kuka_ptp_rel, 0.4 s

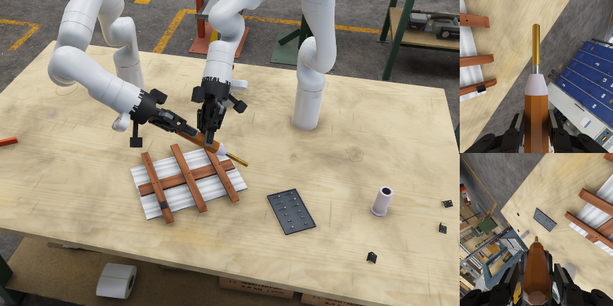R joints 23 35 16 83 -65 79 -14, 519 35 306, -15 79 -60, -53 -57 -63, 51. L joints 38 14 -15 121 82 41 119, 499 84 278, 77 0 -64, 52 57 63, 30. Camera 1254 307 1014, -69 -15 -71, -21 98 0

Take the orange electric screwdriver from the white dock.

R: PTP_REL {A1 0.12, A2 0.12, A3 -0.08, A4 -0.06, A5 -0.07, A6 -0.18, A7 -0.04}
R: GRIP(10.7)
L: GRIP(0.0)
